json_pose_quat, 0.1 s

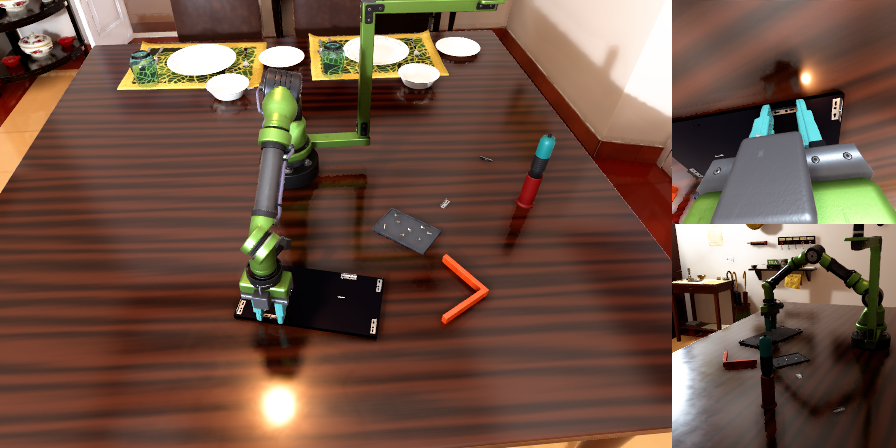R 516 -47 23, 0 -1 -100, -26 -97 1, 35. Camera 1111 41 865, -71 6 -70, 9 100 0
{"arm": {"position": [0.516, -0.047, 0.023], "rotation": [0.004, 0.992, -0.129, -0.001], "gripper": 0.035}}

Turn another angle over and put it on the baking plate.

{"arm": {"position": [0.516, -0.047, 0.022], "rotation": [0.004, 0.992, -0.129, 0.000], "gripper": 0.049}}
